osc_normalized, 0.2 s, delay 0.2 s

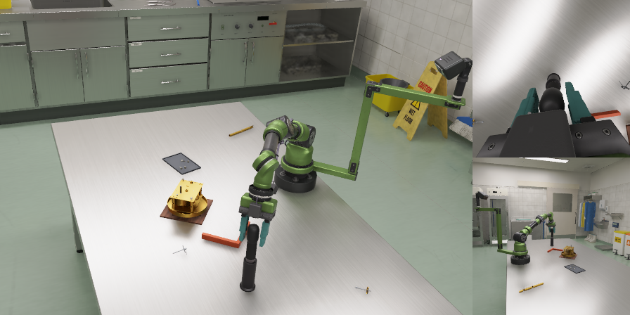R 643 30 186, 28 1 -96, 5 -100 0, 49. Camera 1715 333 1079, -82 -28 -50, -36 93 7

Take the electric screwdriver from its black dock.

[0.000, 0.000, 0.000, 0.000, 0.000, 0.000, 1.00]
